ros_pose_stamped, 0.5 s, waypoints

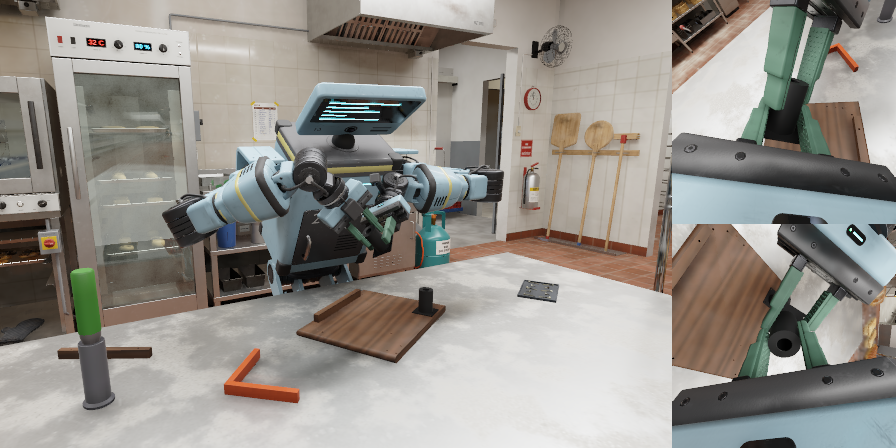R 506 -133 222, 0 70 -72, 9 71 69, 33. L 507 -116 205, 63 -63 -46, -77 -45 -44, 33. Base. Camera 1282 -627 421, -87 45 -19, 46 89 -1
right_pose: {position: {x: 0.5056, y: -0.1330, z: 0.2223}, orientation: {x: -0.044, y: -0.926, z: -0.375, w: 0.016}}
right_gripper: {position: 0.0333}
left_pose: {position: {x: 0.5069, y: -0.1157, z: 0.2054}, orientation: {x: 0.679, y: -0.519, z: 0.514, w: 0.068}}
left_gripper: {position: 0.0333}
base: {forward: 0.0000, left: 0.0000, turn_left: 0.000}

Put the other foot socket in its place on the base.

right_pose: {position: {x: 0.5055, y: -0.1333, z: 0.2223}, orientation: {x: -0.044, y: -0.926, z: -0.375, w: 0.016}}
right_gripper: {position: 0.0000}
left_pose: {position: {x: 0.5070, y: -0.1158, z: 0.2056}, orientation: {x: 0.677, y: -0.519, z: 0.517, w: 0.065}}
left_gripper: {position: 0.0583}
